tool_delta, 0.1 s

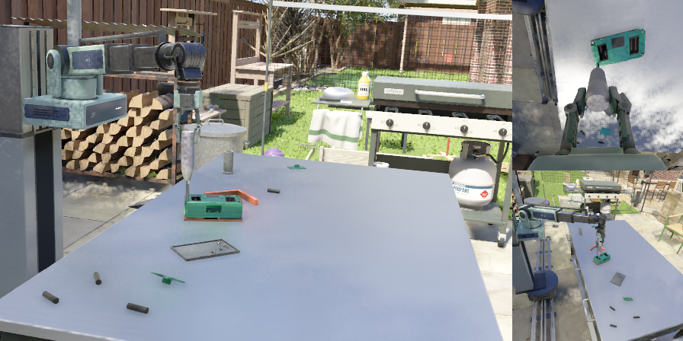R -176 311 1705, 2 100 -1, 100 -2 -6, 37. Base. Camera 555, 1 23 97, 100 -5 0

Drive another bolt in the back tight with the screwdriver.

R500500503500500500464 B500500500
